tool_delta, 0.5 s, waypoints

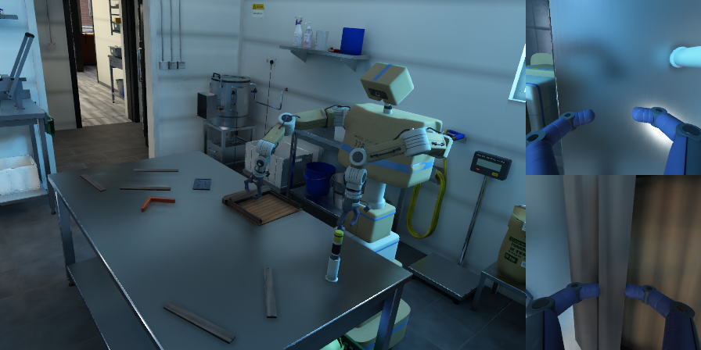R -3 862 1866, -20 94 26, 64 33 -70, 26, tips 0 -23 129, 0 19 130. L 395 762 1386, 0 100 1, -70 0 -71, 44, tips 0 31 130, 0 -30 130. Base. Camera 894, 3 37 93, 100 -7 0

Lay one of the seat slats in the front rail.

R499501502500498501486t500500499i500498499 L500500500500500500501i500500500 B500500500
